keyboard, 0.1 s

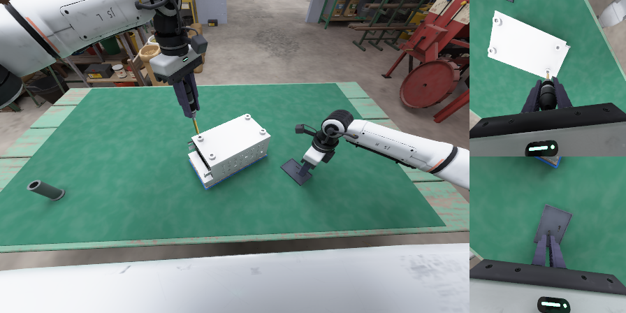R 278 554 322, -1 100 0, 68 1 74, 9. L -136 317 412, 1 100 0, -46 0 -89, 30. Base. Camera 591, 0 81 58, 100 0 0

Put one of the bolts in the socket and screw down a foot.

R> f2 L> x30
